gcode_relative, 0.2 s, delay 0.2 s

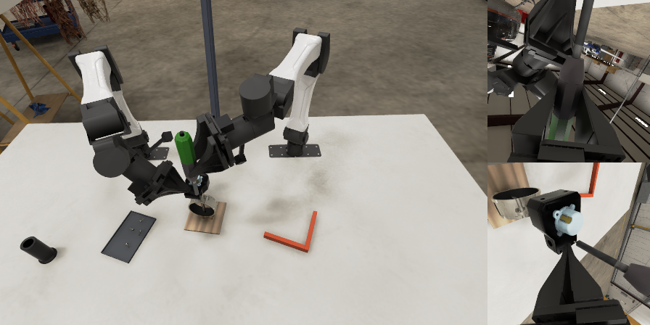R 377 -35 201, 24 68 -70, -3 72 69, 0. L 401 0 305, 42 -89 -17, 89 45 -13, 30. Camera 752 130 717, -66 -3 -75, -1 100 -3

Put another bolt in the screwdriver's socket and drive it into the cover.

T1 G91 G1 X0.0 Y0.0 Z0.0 A0.0 B0.0 C0.0 S0.7
T2 G91 G1 X-3.8 Y-2.3 Z0.4 A1.1 B-1.7 C0.1 S20.2
